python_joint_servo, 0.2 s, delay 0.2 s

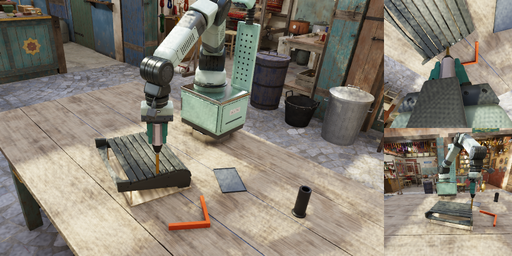R joints -42 44 -27 85 21 57 137, 496 199 245, -2 -2 -100, -80 60 0, 34. Camera 998 838 713, -63 -62 -47, -71 70 5
arm.servo_j([-0.735, 0.768, -0.468, 1.488, 0.362, 1.000, 2.397])
arm.gripper.move(0.034)

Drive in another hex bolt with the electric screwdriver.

arm.servo_j([-0.735, 0.772, -0.466, 1.494, 0.365, 0.987, 2.395])
arm.gripper.move(0.000)
